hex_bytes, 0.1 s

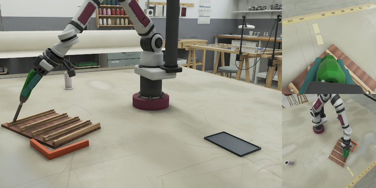R -403 242 923, -65 76 -5, -8 0 100, 29. Camera 379, 0 26 97, 100 0 0

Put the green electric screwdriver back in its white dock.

80F81D7DC7F87F080BFFF
